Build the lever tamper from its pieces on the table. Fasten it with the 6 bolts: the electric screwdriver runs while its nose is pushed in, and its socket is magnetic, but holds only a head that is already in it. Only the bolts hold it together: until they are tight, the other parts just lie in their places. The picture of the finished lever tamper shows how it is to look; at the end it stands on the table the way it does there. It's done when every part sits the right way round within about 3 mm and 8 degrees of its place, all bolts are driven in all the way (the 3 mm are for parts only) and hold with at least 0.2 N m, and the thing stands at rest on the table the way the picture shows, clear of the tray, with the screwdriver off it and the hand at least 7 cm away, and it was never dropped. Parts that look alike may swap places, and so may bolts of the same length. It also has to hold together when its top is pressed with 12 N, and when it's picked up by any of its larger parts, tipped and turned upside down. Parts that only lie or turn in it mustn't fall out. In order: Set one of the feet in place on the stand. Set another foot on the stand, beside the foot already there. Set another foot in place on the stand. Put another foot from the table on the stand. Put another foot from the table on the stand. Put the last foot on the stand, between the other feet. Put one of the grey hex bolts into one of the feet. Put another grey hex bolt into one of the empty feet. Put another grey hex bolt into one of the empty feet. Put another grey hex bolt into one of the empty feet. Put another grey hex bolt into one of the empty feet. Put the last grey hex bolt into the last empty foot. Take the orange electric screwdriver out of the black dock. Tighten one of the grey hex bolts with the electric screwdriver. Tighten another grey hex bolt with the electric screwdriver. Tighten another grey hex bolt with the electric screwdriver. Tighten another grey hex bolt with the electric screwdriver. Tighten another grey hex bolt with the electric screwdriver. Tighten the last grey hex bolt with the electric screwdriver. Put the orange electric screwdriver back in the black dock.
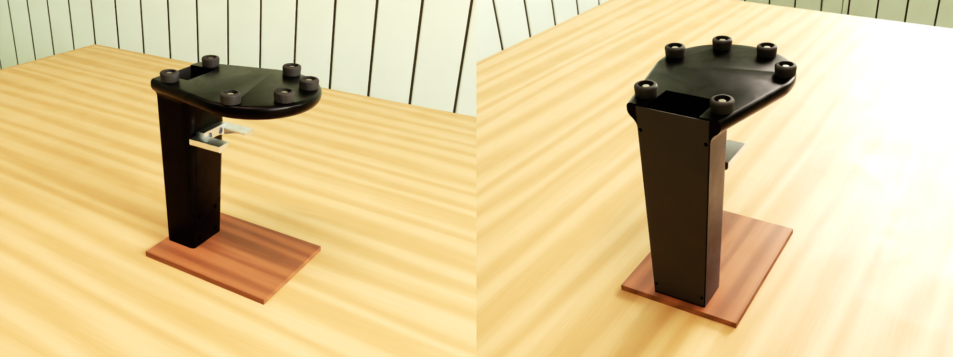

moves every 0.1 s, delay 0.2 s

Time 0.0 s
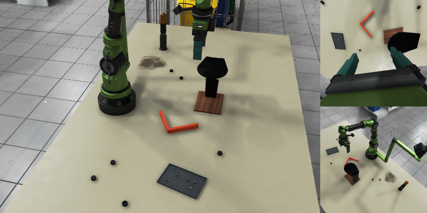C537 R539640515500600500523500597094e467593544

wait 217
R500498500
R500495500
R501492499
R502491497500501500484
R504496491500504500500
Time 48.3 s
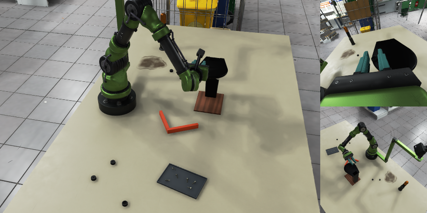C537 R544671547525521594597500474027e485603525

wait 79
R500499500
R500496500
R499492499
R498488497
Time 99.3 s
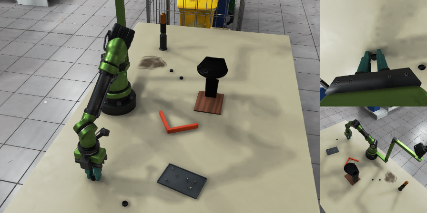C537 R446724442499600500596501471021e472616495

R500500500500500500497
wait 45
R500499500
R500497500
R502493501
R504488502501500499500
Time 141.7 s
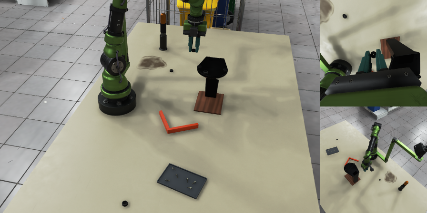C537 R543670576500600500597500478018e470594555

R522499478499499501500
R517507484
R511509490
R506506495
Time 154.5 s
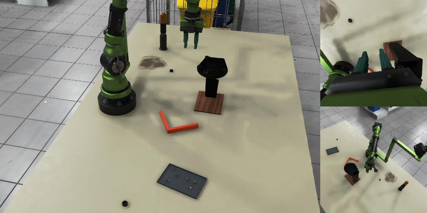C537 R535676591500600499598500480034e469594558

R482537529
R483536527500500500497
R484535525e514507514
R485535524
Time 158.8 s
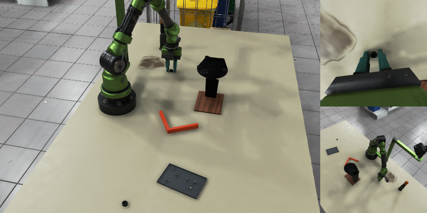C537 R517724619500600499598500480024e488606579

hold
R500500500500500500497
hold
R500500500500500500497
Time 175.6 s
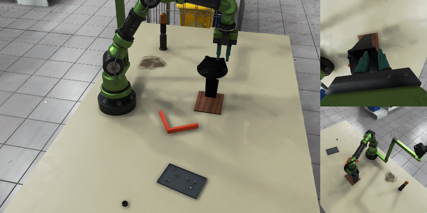C537 R570674561500600499598500480027e494603554

R489483481501500500500
R484484472501500500504
R481485466
R479488462501499500503
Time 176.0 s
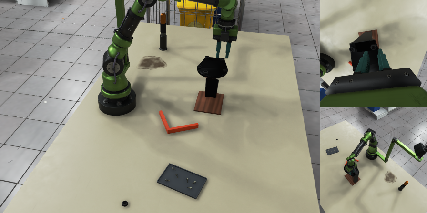C537 R567667555500600500598500480027e488600551

R478494461
R477499460
R477501459
R477503459
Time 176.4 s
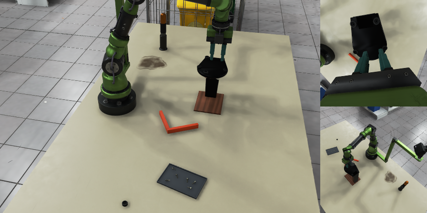C537 R558663538500600501598500481030e480596547

R476505459500500500505
R476507458500500500503
R476510458
R475512459499500501504
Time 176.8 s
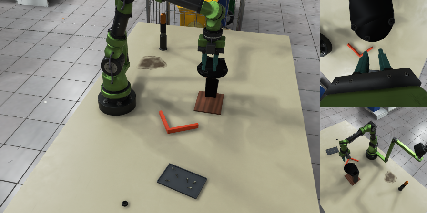C537 R548664520500600501598500481030e474595544

R475512460
R475512460
R474513460
R474514460
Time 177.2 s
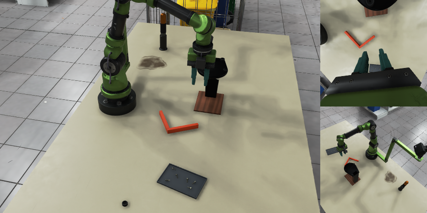C537 R537669502500600501598500481034e473595541

R474515461
R474514462
R475513462
R476514463500500500505
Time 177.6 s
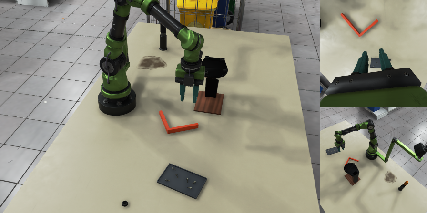C537 R526676485500600501598500481034e474596536

R475514463
R474514463
R474515464
R474516465500500500497
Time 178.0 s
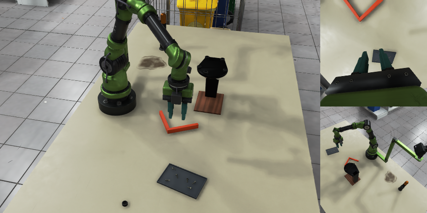C537 R515682468500600501598500481039e478598529

R474516465
R474517464499499500507e500511473
R475518465
R474519466
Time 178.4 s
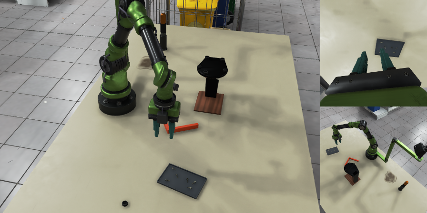C537 R504689452500600502598500481039e480603518

R474521467
R474522468
R475524469
R476524470
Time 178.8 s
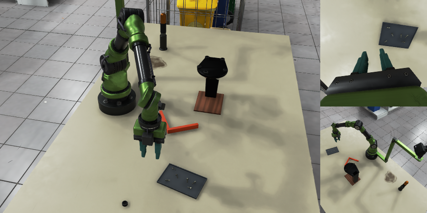C537 R493698437500600501598500482036e480611505

R477523470499499500500
R479522472
R481522475
R483519479e498522482
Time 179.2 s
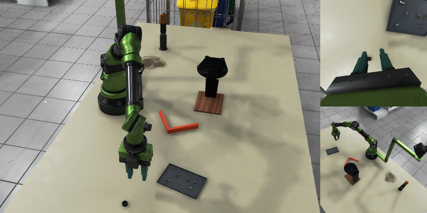C537 R483708424500600501598500483036e477621493

R486516483499499500500
R491512487
R493508491e501511493
R496505496
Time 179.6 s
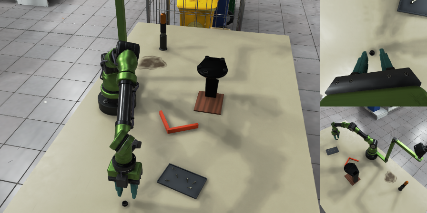C537 R476716415500600501599500484036e476629486

hold
hold
R500500500
hold
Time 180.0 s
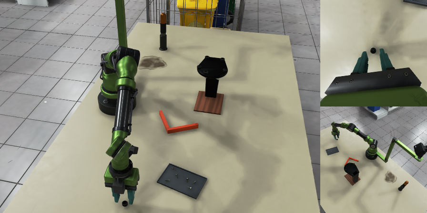C537 R475718414500600500599500484036e477630485

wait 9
R500500500500500500503
R500501500
R499502500500500500497
R499504500
R499506501500500500497
R500508501
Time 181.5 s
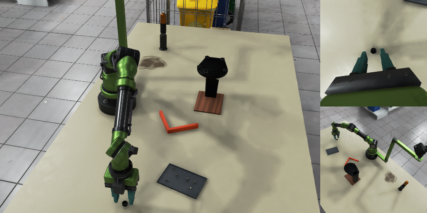C537 R475719414500600500599500484039e477631485

R500510501
R500509501500500500497
R500507500
R500504500
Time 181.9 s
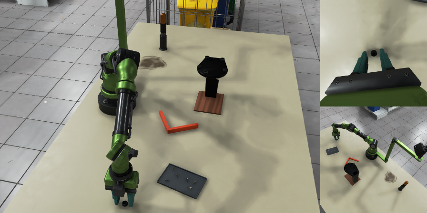C537 R475723414500600500599500484036e477632485

hold
hold
R501500500500500500497
hold
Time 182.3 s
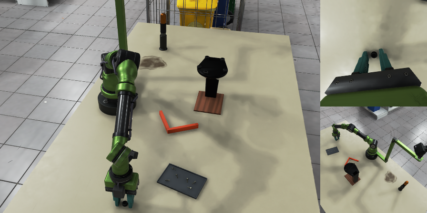C537 R475724414500600500599500484033e477633484

R500500500500500500497
hold
R500500500500500500497
hold
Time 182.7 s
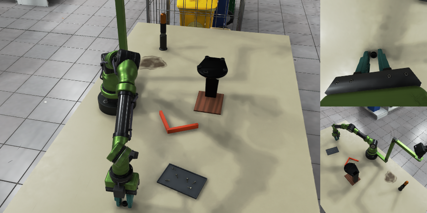C537 R475724414500600500599500484027e477633484

R500500500500500500497
hold
R500500500500500500497
hold
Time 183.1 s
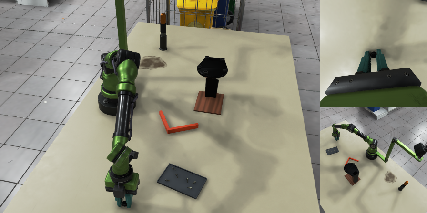C537 R475724414500600500599500484021e477633484

R500500500500500500497
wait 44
R500498500
R500494501
R501488502
